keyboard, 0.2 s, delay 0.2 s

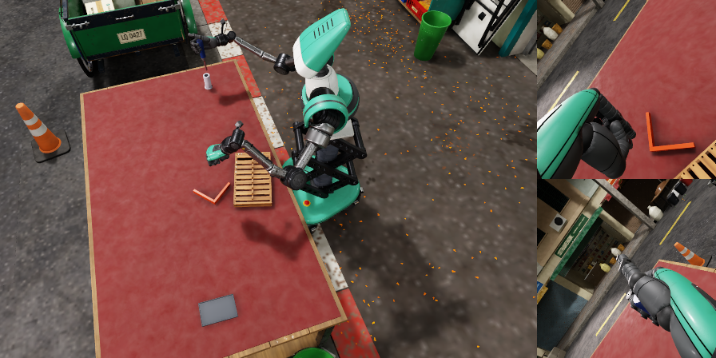R -414 1267 1705, -46 -2 -89, -89 3 46, 0, tips 65 95 80, 22 50 84, 5 45 82, -12 43 77, -30 52 79. L -242 1318 992, 0 100 0, 98 0 -21, 0, tips 21 -44 80, 17 -47 124, 6 -43 74, -9 -40 66, -23 -39 60. Base. Camera 1579, -1 83 56, 100 2 0

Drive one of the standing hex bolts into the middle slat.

R> r5
